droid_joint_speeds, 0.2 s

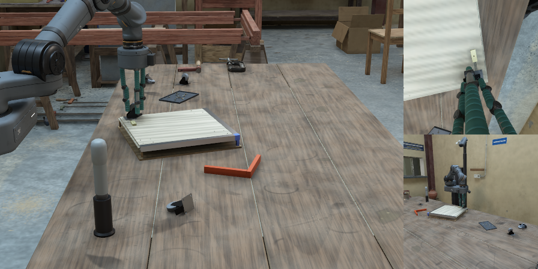R joints -32 -34 54 67 -20 70 88, 384 508 81, 0 -2 -100, -66 -75 1, 37. Torso joints 710. Base. Camera 586 -1400 649, 1 94 -33, 100 -1 -1

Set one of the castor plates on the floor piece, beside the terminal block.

[-0.01, 0.01, 0.04, -0.02, 0.01, -0.02, 0.00, 0.77, 0.000, 0.000, 0.000, 0.00]
